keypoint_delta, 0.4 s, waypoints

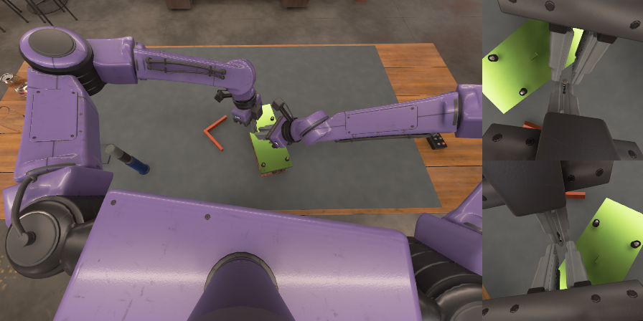R 69 538 311, -56 74 37, 55 0 84, 14. L 38 540 331, 20 97 -13, -55 0 -84, 2. Base. Camera 730, 0 93 36, 100 0 0

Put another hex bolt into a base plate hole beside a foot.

R499500500508500511493500488 L500500500502500503497500496 B500500500
